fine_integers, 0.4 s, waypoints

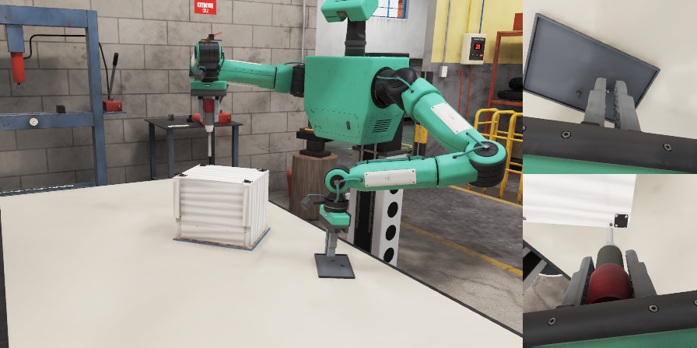R 569 -147 361, 0 1 -100, 77 -64 -1, 36. L 464 330 35, 6 -2 -100, -42 -91 -1, 10. Base. Camera 1371 1210 559, -58 -78 -24, -80 60 2
56893,-14661,36132,-28336,-13384,22,3603,46392,33040,3491,30665,-6687,1013,988,0,0,0

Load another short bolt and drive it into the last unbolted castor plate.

56887,-14650,36215,-28338,-13385,17,2673,46558,33364,3180,31188,-3430,1046,994,-2,-2,1
